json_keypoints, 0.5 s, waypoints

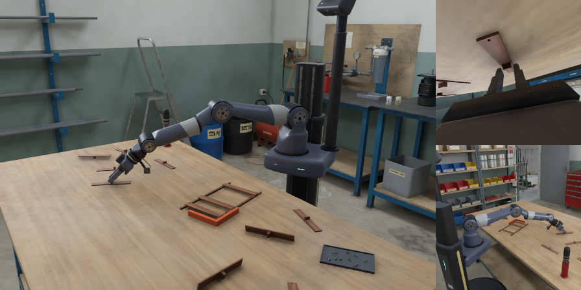R 650 -595 24, 42 -58 -70, 81 59 0, 25. Base. Camera 1774 553 660, -83 -47 -30, -49 87 0
{"arm": {"points": [599.9, -526.1, 108.3, 632.3, -608.5, 24.2, 668.4, -582.1, 24.2]}, "base": [0.0, 0.0, 0.000]}

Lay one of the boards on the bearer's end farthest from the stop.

{"arm": {"points": [599.5, -525.9, 102.9, 635.7, -605.8, 19.1, 664.3, -584.8, 19.1]}}
